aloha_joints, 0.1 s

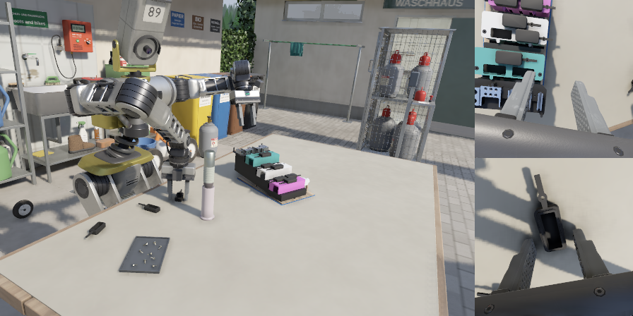R joints 102 13 -127 122 -98 55 -14, 282 -45 17, -1 -1 -100, 85 53 -1, 45. L joints 100 70 -76 127 -83 89 28, 386 236 257, 30 -16 -94, -50 -87 -1, 44. Torso joints 350. Base. Camera 963 -850 526, -46 83 -32, 86 51 7
[1.741, 1.224, -1.331, 2.208, -1.448, 1.551, 0.489, 0.40, 1.778, 0.221, -2.208, 2.136, -1.717, 0.967, -0.237, 0.41, 0.350, 0.000, 0.000, 0.000]

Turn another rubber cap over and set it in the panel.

[1.741, 1.224, -1.331, 2.208, -1.448, 1.551, 0.488, 0.40, 1.770, 0.214, -2.212, 2.130, -1.727, 0.966, -0.230, 0.41, 0.350, 0.000, 0.000, 0.000]
